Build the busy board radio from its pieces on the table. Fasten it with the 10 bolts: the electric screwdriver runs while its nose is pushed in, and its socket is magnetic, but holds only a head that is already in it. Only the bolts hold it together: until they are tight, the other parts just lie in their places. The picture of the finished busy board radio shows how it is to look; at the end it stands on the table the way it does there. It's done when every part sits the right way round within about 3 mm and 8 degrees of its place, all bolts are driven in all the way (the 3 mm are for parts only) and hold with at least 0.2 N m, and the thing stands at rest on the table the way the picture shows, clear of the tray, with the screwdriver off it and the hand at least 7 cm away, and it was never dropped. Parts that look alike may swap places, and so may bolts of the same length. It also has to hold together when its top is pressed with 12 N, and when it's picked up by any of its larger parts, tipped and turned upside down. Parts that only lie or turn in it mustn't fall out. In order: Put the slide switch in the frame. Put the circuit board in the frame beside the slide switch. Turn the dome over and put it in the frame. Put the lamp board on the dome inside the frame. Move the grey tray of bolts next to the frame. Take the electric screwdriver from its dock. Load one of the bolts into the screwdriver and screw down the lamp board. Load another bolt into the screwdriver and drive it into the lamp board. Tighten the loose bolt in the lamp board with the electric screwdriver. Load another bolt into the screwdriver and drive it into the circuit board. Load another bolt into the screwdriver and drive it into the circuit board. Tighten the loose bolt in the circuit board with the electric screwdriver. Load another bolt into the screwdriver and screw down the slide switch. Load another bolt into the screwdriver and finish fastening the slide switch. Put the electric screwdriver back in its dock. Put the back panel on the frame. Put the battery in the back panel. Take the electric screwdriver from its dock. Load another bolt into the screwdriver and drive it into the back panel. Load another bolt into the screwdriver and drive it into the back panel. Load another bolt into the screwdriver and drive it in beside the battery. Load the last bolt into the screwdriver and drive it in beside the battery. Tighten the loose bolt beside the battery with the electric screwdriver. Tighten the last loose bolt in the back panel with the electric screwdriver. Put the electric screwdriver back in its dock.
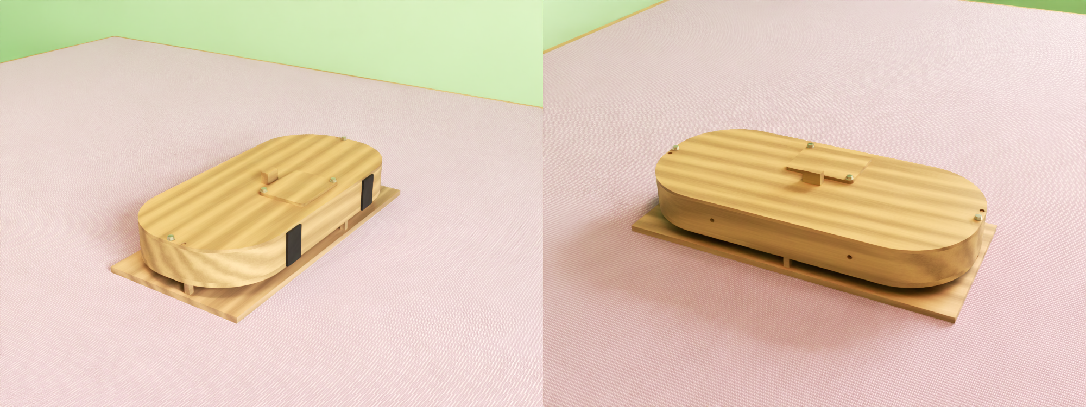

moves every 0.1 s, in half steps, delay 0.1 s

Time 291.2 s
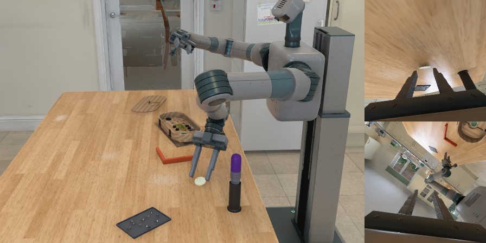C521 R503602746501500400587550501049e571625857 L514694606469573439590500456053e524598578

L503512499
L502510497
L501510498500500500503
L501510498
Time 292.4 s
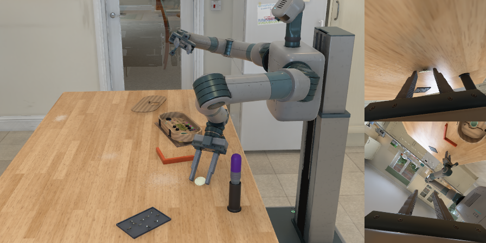C521 R503602746501500400587550501049e571625857 L514698606469573438590500456053e523601579

L501500498500500500497
hold
hold
L503500499500500500497
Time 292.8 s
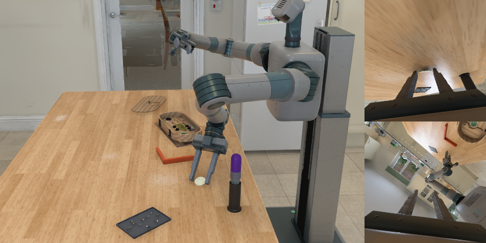C521 R503602746501500400587550501049e571625857 L514698606469573438590500456052e523601579

hold
L503500499500500500497
hold
L504500498500500500497
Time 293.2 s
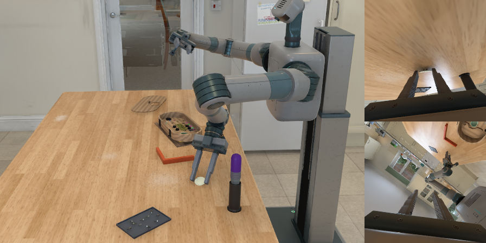C521 R503602746501500400587550501049e571625857 L514698606469572438590500456046e523601579

hold
L501500498500500500497
hold
L501500498503500499497
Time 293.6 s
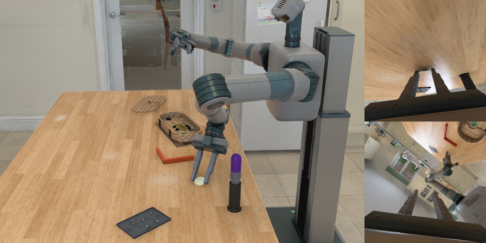C521 R503602746501500400587550501049e571625857 L514698606469572438590500455041e523601579

hold
hold
L501498498500500500500
hold
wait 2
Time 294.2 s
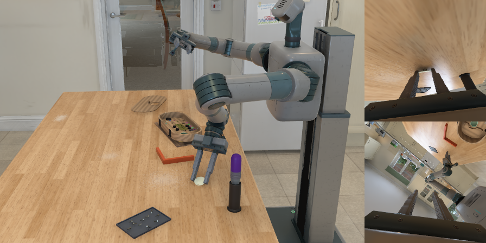C521 R503602746501500400587550501049e571625857 L514698606470573439590500455041e524601578

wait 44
L503500499500500500493
R504504493507500504500 L503492499
R506510485514500508494 L503482499
R510524471531502515500 L502464501502498501500
R513538457548502525495 L500448504503496502500
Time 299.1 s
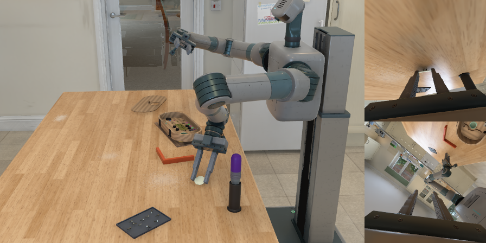C521 R503603746501503400586551503043e571624857 L514697606470573439590500455040e524600578

R517554443565500532500 L499438518510488506500
R520564433577498539495 L499434534520476509500
R520570429585496541500 L500438557533460514500e518454492
R517570429589492542494 L499444578545446519500
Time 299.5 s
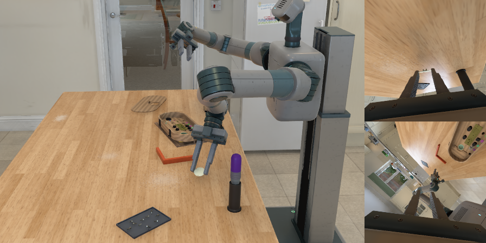C521 R505611737499534406577560521033e564618855 L514688609471575441592505461040e526594576

R515568433593488539500 L499448594553434521500
R513564436592484536495 L501452604556426518500
R513558441588482532500 L500456608557418517500e509480496
R512550447581482528500e380390360 L501456611558414512500
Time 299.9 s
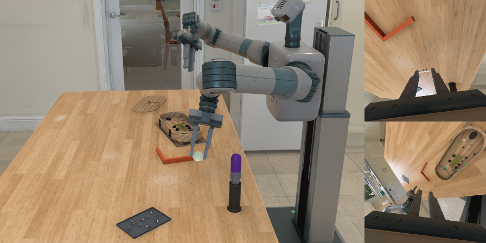C521 R508622726493574433561556556022e544605842 L514679623481587454598521497040e529588575

R510540458566486522500 L500456613555412508500
R510528471551488515500 L497452614552410502500
R507516483532492509500 L496452615549408495500
L496452620546406492500e494496510
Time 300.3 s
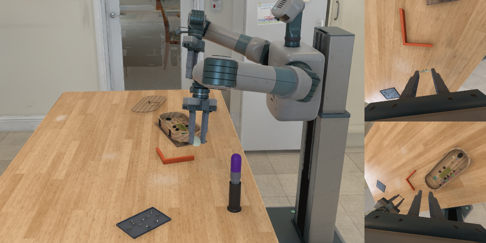C521 R510630718486593467549536580022e527589822 L513672641493597476585519550040e529585576

L498450621543406485500
L499448619539406481500
L498446616535406474500
R503498499 L499448615533408470500e486500520
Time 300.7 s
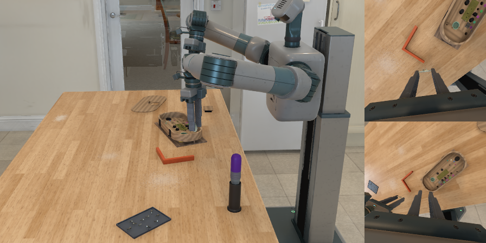C521 R510631717485595473546531583022e525586817 L513664660506600501547497588040e528584578

L499448615531408465500
L499444615528410459500
L498442616525412452500
L500442617523414448500
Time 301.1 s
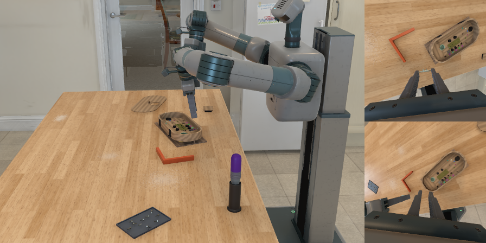C521 R510631717485595473546531583022e525586817 L513656679518595524494476597040e526584582

L500442617521416443500
L501440616519420439500
L500442608515426437500e478508534
L501446599512432438500
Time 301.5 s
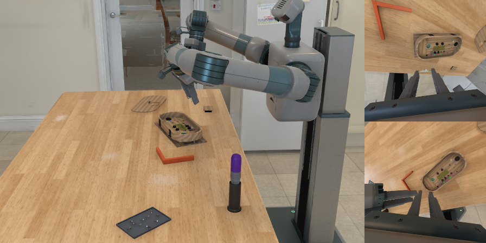C521 R510631717485595473546531583022e525586817 L512646698529584546443477579040e522585587

L499454582510444446500
L498464564508458458500
L500476541506474473500
hold
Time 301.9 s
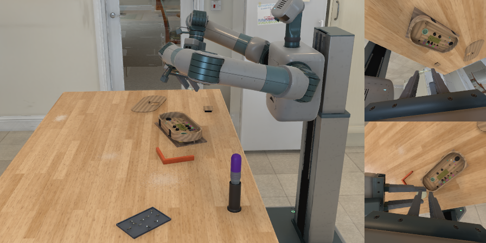C521 R510631717485595473546531583022e525586817 L512638713535570562415496553040e519585592

hold
L502494504
hold
hold
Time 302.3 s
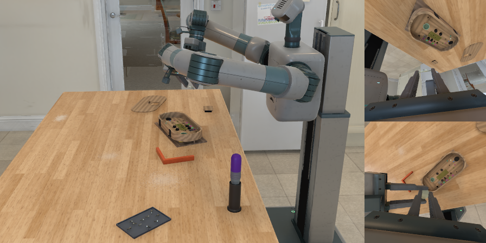C521 R510631717485595473547531583021e525586817 L512637715536567565412501548040e519586593

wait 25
R504506493
R502508492
R503512490
R502516488
R502518488
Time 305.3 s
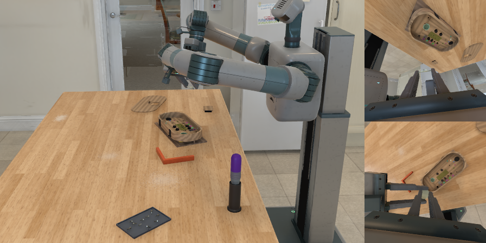C521 R510631717485595473547531583021e525586817 L512638715536567565412501547040e519586593

R503498499500500500500 L503498499500500500500
R504494500501498498500
hold
hold
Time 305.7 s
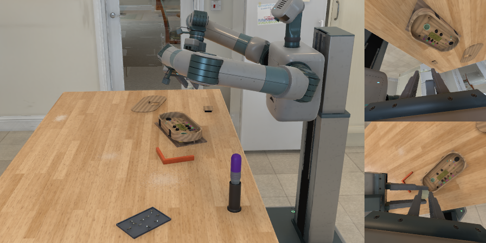C521 R510631717484595473547531583022e525586817 L512638715536567565412502547040e519586592

hold
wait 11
R504500498
R504500498498498499500
R504502498
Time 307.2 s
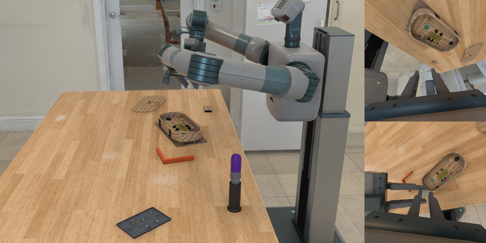C521 R510631717485595473546530583022e525586817 L512638715536567565412501547040e519586593

R502504497
R502506497
R502506497
R502506497
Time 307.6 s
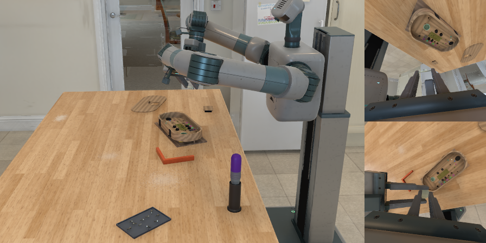C521 R510632716486595473546531583022e524587817 L512638715536567565412501547040e519586593

R502506497
R502508497
R503508495
R503510495
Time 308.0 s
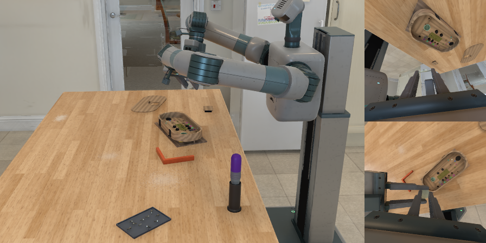C521 R510632716486595472546531583022e524587817 L512638715536568564412502547040e519586593

R503498499500500500500 L503498499500500500500
hold
R502490501500500500500
hold
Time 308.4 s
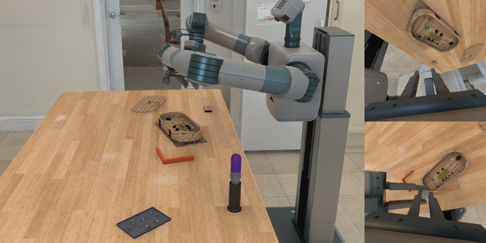C521 R510633716486595473546531583022e524588817 L512638715536567564412502547040e519586593

R503498499
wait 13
R503500499
R502502497
R502504497500498500500
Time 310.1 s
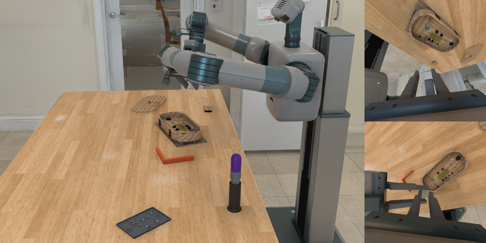C521 R510633716486595473546531583022e524588817 L512638715536568564412502547040e519586593

R502504497
R502504497
R502504497
R502504497
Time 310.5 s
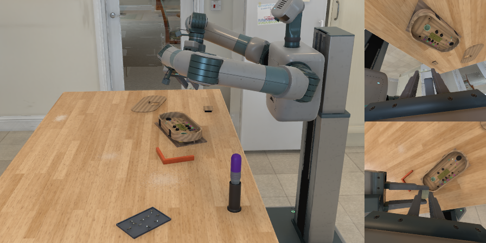C521 R510633715486595472545531584022e524588816 L512638715536568564412502547040e519586593

R500504496
R500506496
R500506496
R501506498
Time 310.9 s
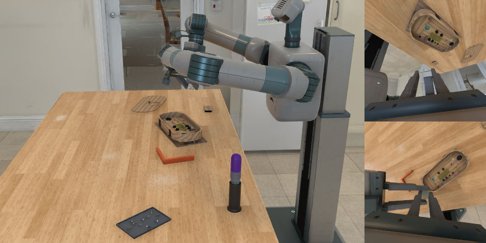C521 R510635715486595473545531584022e523589816 L512638715536568564412502547040e519586593

R501504498
R502504497
R502506497
R500506496501498498500
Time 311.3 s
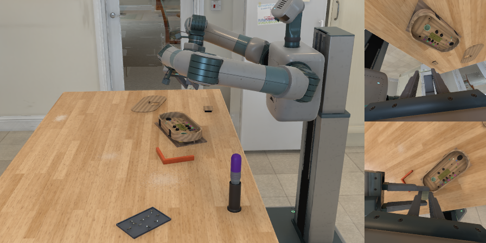C521 R510636715486595472545531584022e523589816 L512638715536568564412502547040e519586593

R500506496
R499504497
R502504497
R502504497
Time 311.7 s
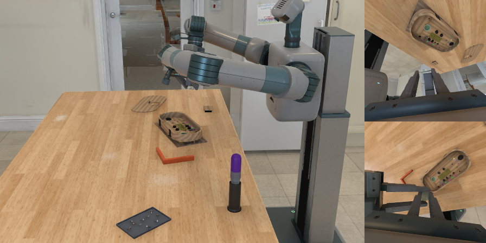C521 R509637714487595473545530584022e522590815 L512639715536568564412502547040e519586593

R502504497
R501504498
hold
hold
